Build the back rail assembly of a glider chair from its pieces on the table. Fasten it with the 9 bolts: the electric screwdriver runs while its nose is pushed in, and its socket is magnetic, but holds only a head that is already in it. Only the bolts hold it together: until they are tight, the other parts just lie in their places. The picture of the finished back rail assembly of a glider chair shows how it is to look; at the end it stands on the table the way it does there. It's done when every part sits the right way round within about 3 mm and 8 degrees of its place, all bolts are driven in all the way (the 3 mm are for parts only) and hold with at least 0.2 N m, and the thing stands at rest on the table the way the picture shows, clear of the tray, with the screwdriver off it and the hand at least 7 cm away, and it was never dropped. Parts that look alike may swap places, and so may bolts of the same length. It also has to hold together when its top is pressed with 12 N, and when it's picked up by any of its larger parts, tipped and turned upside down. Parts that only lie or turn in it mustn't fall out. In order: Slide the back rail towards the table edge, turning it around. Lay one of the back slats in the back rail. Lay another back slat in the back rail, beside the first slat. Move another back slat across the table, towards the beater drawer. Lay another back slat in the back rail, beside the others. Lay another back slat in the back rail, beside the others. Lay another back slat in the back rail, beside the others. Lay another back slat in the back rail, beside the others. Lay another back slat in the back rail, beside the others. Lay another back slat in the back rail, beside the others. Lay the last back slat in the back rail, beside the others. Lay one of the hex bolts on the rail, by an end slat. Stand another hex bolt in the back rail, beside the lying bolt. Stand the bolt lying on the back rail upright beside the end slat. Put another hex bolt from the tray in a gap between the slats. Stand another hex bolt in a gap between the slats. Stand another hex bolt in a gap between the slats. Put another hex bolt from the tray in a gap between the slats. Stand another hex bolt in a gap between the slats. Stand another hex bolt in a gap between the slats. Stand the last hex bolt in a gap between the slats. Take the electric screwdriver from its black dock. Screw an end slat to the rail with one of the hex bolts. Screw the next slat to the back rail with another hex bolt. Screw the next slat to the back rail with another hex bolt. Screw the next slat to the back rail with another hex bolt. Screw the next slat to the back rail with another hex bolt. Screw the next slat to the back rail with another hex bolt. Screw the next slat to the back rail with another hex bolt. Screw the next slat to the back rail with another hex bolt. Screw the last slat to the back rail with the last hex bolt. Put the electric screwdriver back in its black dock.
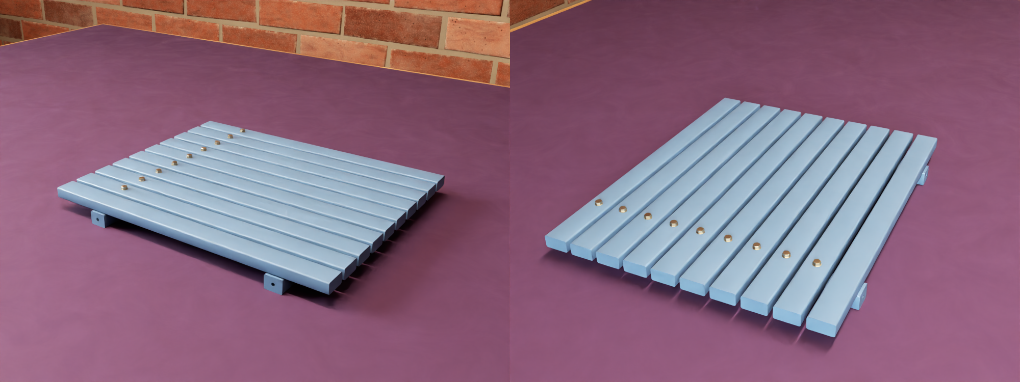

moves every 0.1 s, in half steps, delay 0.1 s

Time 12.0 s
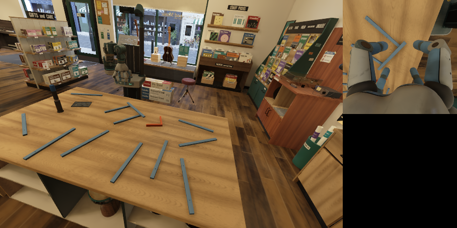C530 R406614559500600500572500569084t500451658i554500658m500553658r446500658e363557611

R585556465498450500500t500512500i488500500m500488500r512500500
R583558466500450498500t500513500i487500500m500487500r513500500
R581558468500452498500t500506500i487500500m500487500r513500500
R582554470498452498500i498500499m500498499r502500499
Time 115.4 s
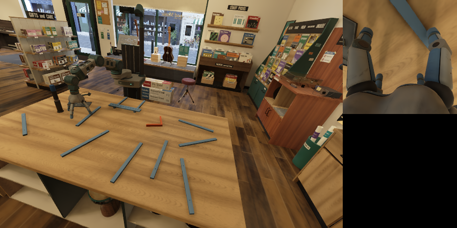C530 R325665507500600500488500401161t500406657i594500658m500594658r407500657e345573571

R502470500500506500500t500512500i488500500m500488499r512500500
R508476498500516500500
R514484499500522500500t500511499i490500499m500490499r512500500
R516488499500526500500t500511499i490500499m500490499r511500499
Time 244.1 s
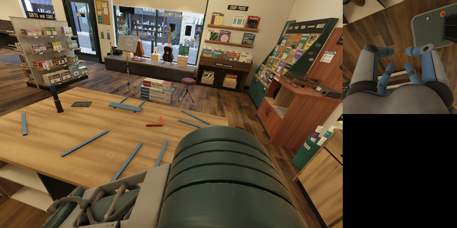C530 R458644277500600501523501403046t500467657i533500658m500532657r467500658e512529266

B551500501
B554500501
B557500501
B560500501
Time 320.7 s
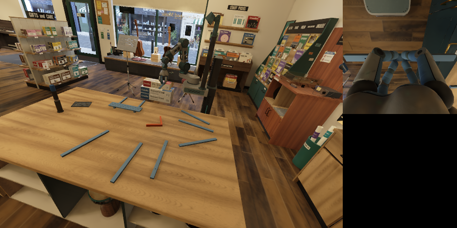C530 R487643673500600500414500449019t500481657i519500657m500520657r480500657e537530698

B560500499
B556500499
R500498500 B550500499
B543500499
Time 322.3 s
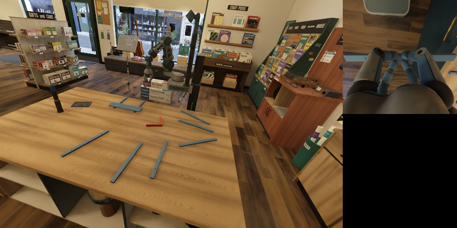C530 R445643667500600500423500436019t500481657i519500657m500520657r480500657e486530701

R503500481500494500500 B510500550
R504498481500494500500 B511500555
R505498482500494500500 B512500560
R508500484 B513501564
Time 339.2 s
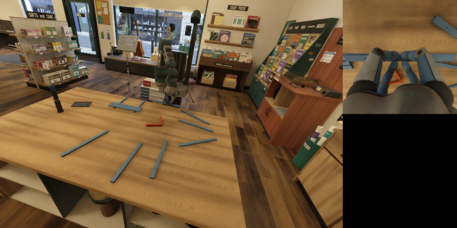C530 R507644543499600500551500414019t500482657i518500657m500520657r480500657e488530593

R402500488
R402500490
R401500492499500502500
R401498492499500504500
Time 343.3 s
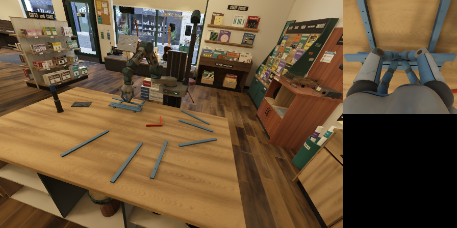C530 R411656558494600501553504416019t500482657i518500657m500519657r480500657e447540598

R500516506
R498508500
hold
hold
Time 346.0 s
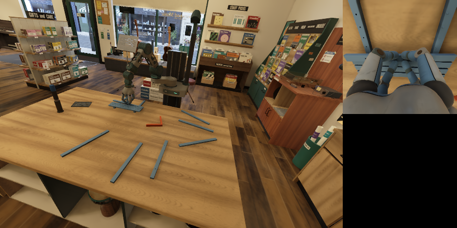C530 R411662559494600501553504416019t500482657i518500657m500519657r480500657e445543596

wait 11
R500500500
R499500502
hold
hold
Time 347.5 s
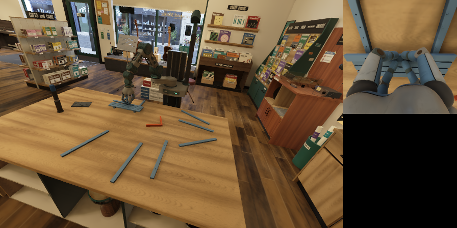C530 R411662560494600501553504416019t500482657i518500657m500519657r480500657e445543596

hold
hold
hold
R500500500
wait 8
Rt500520488i472500482m500470481r530500481
Rt500516491i478500486m500476486r524500486
Rt500514493i481500489m500479489r520500489
Rt500512494i484500491m500482491r517500491
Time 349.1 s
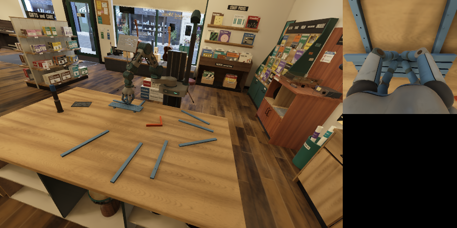C530 R411662560494600501553504416019t500482657i518500657m500519657r480500657e445543596

Rt500506497i492500496m500490496r510500496
Rt500500499i499500500m500498500r502500500
Rt500499500i501500500m500500501r501500500
Rt500499501i501500501m500500499r501500500
Rt500497501i503500501m500501500r499500500
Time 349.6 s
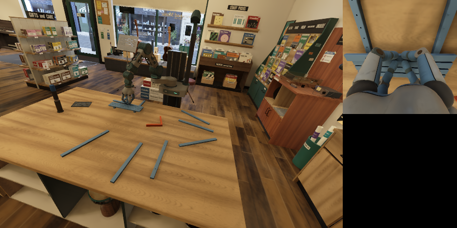C530 R411662560494600501553504416020t500481657i519500657m500520658r480500658e445543596

Rt500498500
Ri502500500m500502500r498500500
Rt500498500i502500500m500503500r497500500
Rm500502500r498500500
Rt500499500
Rt500498500i502500500m500502500r498500500
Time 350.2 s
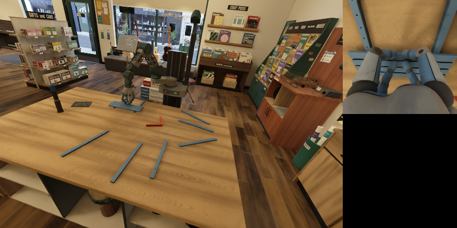C530 R411662560494600501553504416030t500475658i524500658m500524658r476500658e445543596

Rt500497500i503500500m500503500r497500500
hold
hold
Rt500499500i502500500m500502500r498500500
Rt500493500i507500500m500508500r492500500
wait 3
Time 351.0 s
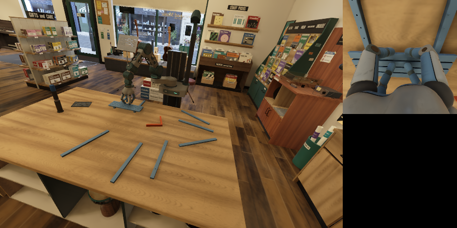C530 R411662560494600501553504416046t500468658i532500658m500532658r467500658e445543596

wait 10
R500496500
R500488498
R498476490500500498500
R495464479499500496500
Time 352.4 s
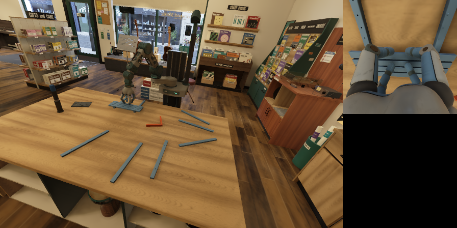C530 R411660559494600501553504416046t500468658i532500658m500533658r467500658e446542597

R491454465499500494500
R489448457499500494500
R490458461500500494500
R493472473500500494500
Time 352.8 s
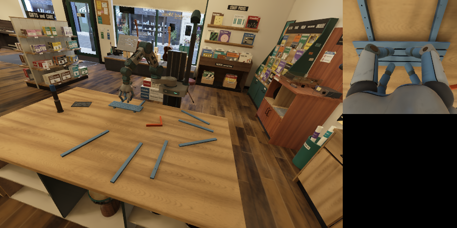C530 R410651553497600500553502415046t500468658i532500658m500533658r467500658e446541596

R497486486
hold
hold
hold
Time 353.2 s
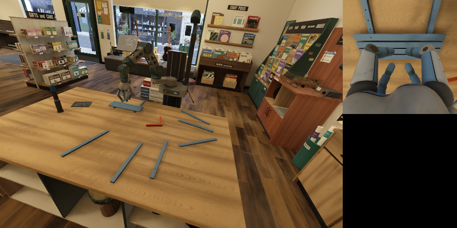C530 R409647549500600500553500416046t500468658i532500658m500533658r467500658e446541595

hold
R500500500
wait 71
R509500496
R525500492500502500500
R547498482500506500500
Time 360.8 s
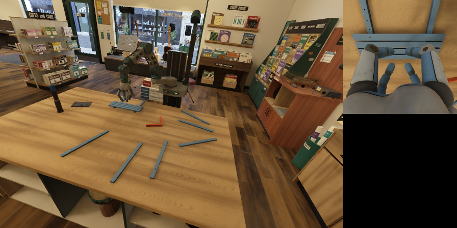C530 R411648548500600500553500415046t500468658i532500658m500533658r467500658e447541595

R569496472500508500500
R585494462500508500500
R592492458500508500500
R596490457500508500500
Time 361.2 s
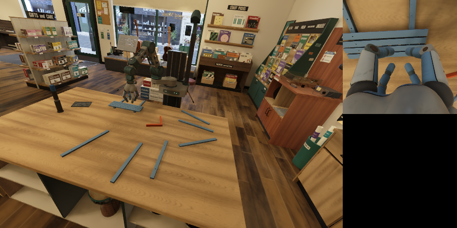C530 R428646541500600500548500412046t500468658i532500658m500533658r467500658e456538591

R597492459500508500500
R600494462500508500500
R603494467500510498500
R605494473500510498500
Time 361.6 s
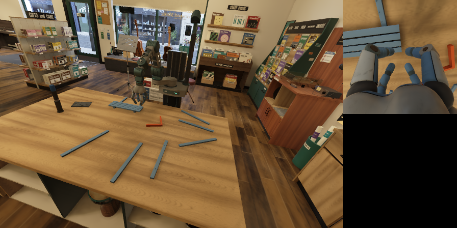C530 R449645533499600500542500409046t500468658i532500658m500533658r467500658e466536587

R602494478500508500500
R602496478502508500500
R604494478501508498500
R604496478500508498500e540500486
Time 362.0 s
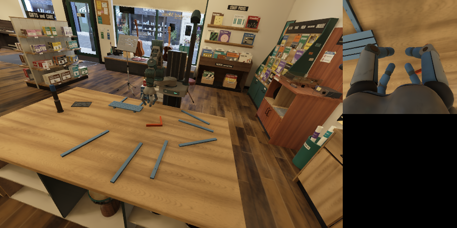C530 R471644528500600500535500406046t500468658i532500658m500533658r467500658e476534584

R602496478500508500500
R601496484500508500500
R604496488500508498500
R603496492500510498500
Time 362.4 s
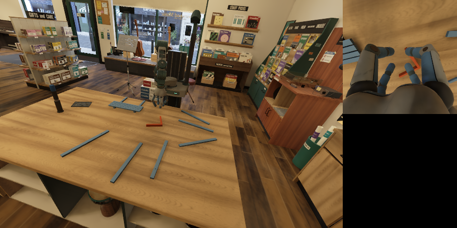C530 R491643524499600500530500405046t500468658i532500658m500533658r467500658e483534582

R601494493500510500500
R603494490500508500500
R603494492500508500500
R605492498500508498500
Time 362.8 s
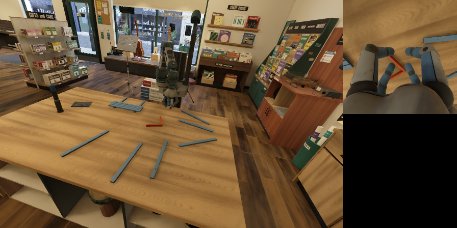C530 R516642522499600500522500403046t500468658i532500658m500533658r467500658e497534577

R606492504500508498500
R605492506500508500500
R603494509500510500500
R604496511500510500500
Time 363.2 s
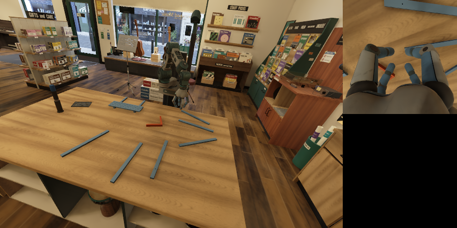C530 R536640523499600500517500401046t500468658i532500658m500533658r467500658e505534576

R604496512500508498500
R600496513500508498500
R594494513500508500500e549512491
R575494510500506500500
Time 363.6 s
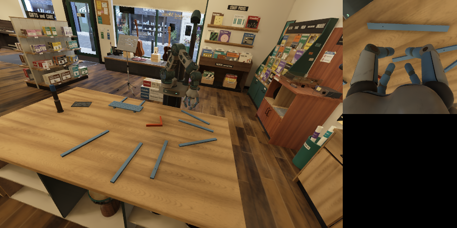C530 R557639526499600500510500400046t500468658i532500658m500533658r467500658e518536574

R553496505500504498500
R530498503
hold
hold
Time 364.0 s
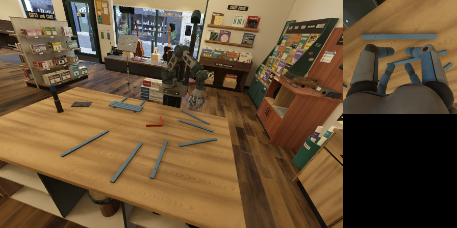C530 R568639527500600500507500400046t500468658i532500658m500533658r467500658e524537573

hold
hold
hold
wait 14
R500506502
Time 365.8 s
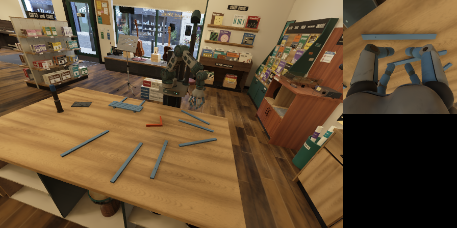C530 R567639527500600500507500400046t500468658i532500658m500533658r467500658e524537573

R501516506
R505534513
R513554517
R516568521
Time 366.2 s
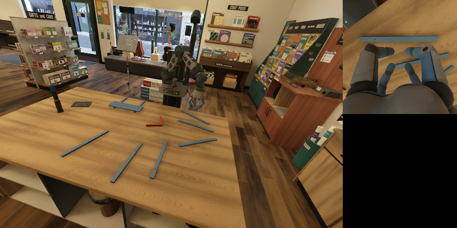C530 R569646529500600500507500400046t500468658i532500658m500533658r467500658e527539571

R516574521
R513568519
R511560518
R507550513
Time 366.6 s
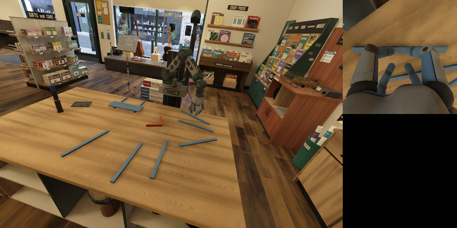C530 R572661533500600500507500400046t500468658i532500658m500533658r467500658e534544568

R504538507
R500526502
R498516500
R498508500
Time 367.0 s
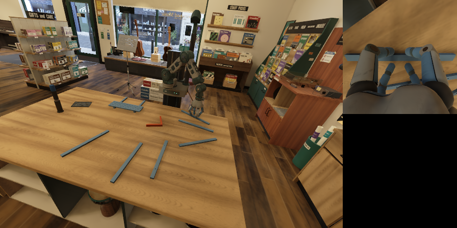C530 R572667534500600500507500400046t500468658i532500658m500533658r467500658e537547566

hold
hold
Rt500508500i492500500m500492500r508500500
Rt500513500i487500500m500487500r513500500
Rt500513500i487500500m500487500r513500500
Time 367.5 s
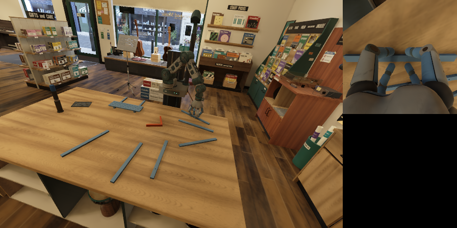C530 R572667534500600500507500400043t500469658i531500658m500531658r469500658e537547566

Rt500509499i491500499m500490499r510500499
Rt500502497i494500496m500494496r507500496
Rt500507497i488500495m500489495r512500495
Rt500508497i488500495m500488495r513500495
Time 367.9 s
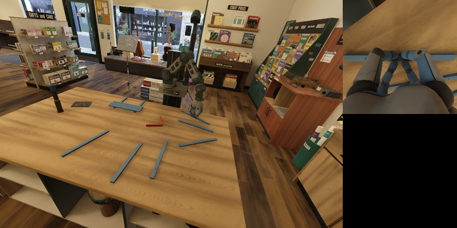C530 R572667534500600499507499400022t500481657i519500657m500521657r479500658e537547566

Rt500509497i487500494m500486494r514500494
Rt500510496i486500493m500485493r515500493
Ri484500492m500484492r516500492
Rt500511495i483500492m500483492r517500492
Rt500512494i482500491m500482491r519500491
Rt500513494i481500490m500480490r520500490
Ri480500489r521500489
Rt500514493i479500489m500478489r522500489
Rt500515493i477500488m500477488r523500488
Rt500516492i476500487m500476487r524500487
Ri475500486m500475486r526500486
Rt500517491i474500485m500474485r527500485
Rt500518490i473500484m500473484r528500484
Rt500519490i472500483m500472484r529500483
Rt500520489i471500482m500471482r530500482
Ri470500482m500469482r531500482
Rt500521488i469500480m500468480r532500480
Rt500522488i468500480r533500480
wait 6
R500494500
R500482500
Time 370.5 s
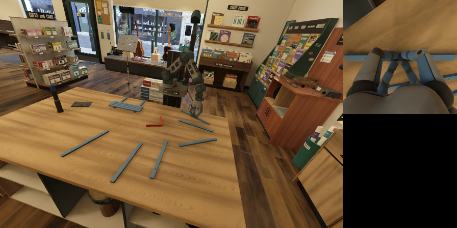C530 R572667534500600500507500400021t500481658i519500658m500521658r479500658e537547566

R498462500
R492450500
R474452496500496500500
R451464494
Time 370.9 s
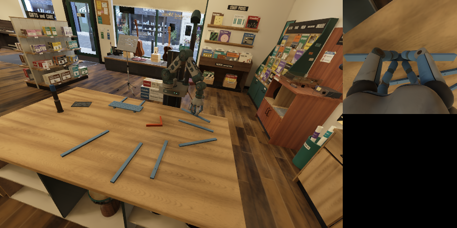C530 R571659534500600499508499400021t500481658i519500658m500521658r479500658e532542570

R424478493502494501500
R407488491500492502500
R398494489500492502500
R398494489500492502500
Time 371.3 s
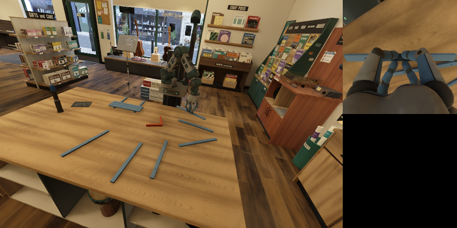C530 R557655533500600500512500401021t500481658i519500658m500521658r479500658e522539571

R398494487500492502500
R396496489500492502500
R398498495500492502500
R401500501500490502500
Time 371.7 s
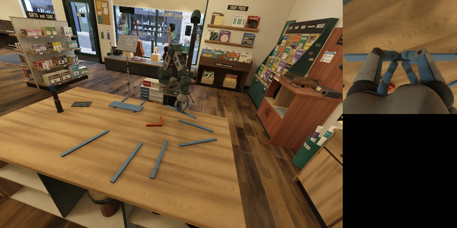C530 R532654530499600500519500402021t500481658i519500658m500521658r479500658e506536574

R401500507500490502500
R400498511500492502500
R398496514500494502500
R400496511500492502500
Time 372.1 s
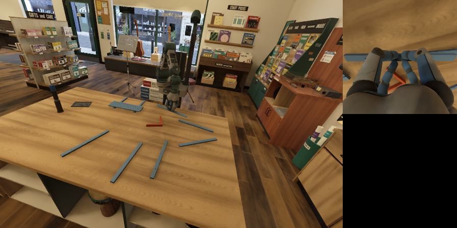C530 R513654532498600500525500403021t500481657i519500658m500521658r479500658e497535577

R397500510502492501500e443502521
R396502512502492501500
R397502518500492502500
R401500525500492502500
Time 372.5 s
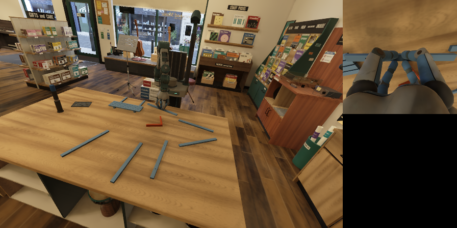C530 R488654535497600501532502405021t500481657i519500658m500521658r479500658e482535583

R402498527500492502500
R400498530500492500500
R402498529500492500500
R402498529500492502500
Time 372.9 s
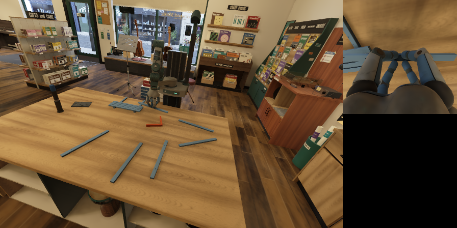C530 R467653541497600501538502408021t500481657i519500658m500521658r479500658e472534589

R403498531500492502500
R404498535500492502500
R407498540500492502500
R410498544500492502500
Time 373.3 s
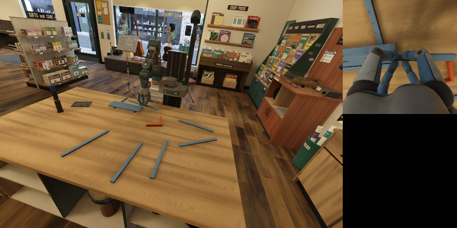C530 R448653547496600501543502410020t500481657i519500658m500521658r479500658e465535593

R411500546500492502500
R411502546500492502500
R413502547500492502500
R416502544500492502500m500468480
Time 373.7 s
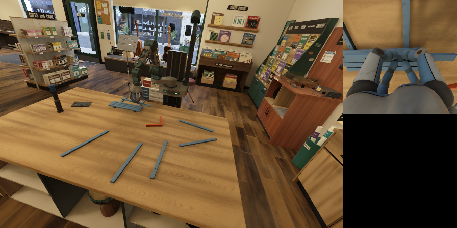C530 R429653557496600501549503413020t500481657i519500658m500521658r479500658e456536599

R431508538500494502500
R450518529500496502500
R469522516
R487524507
